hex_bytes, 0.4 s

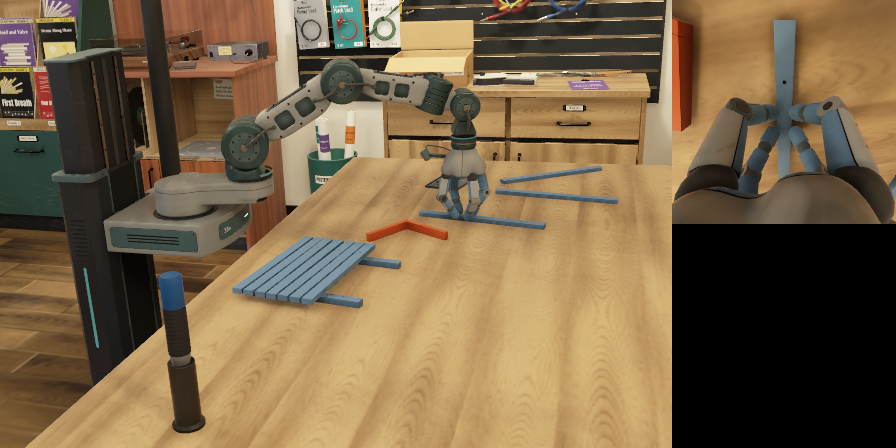R 278 618 1859, 0 100 0, 95 0 30, 25, tips 0 -21 157, 23 0 156, 0 23 157, -22 0 157. Base. Camera 1400, -2 32 95, 100 5 0

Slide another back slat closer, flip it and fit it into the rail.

7FD7FE7B1800800800F578008617CE7838007C180078C7BF8728007BA800800800
